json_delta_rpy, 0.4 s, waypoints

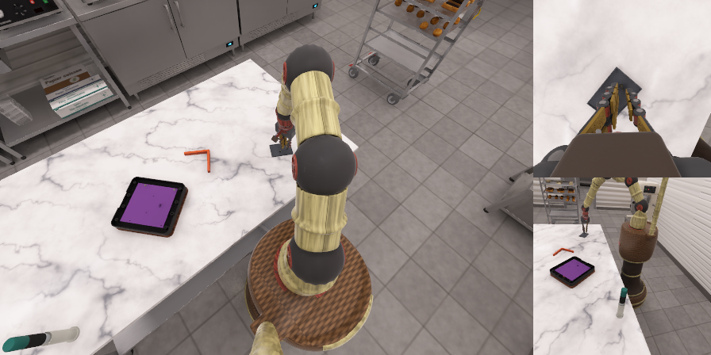R 525 -377 47, 4 -14 -99, -97 -25 0, 15. Base. Camera 30 146 995, 38 -30 -88, -62 -78 0

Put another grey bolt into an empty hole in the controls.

{"arm": {"position": {"x": 0.3, "y": -2.8, "z": 8.0}, "rotation": {"roll": 5.2, "pitch": 1.5, "yaw": 5.4}}, "base": {"forward": 0.3, "left": -0.6, "turn_left": 0.0}}
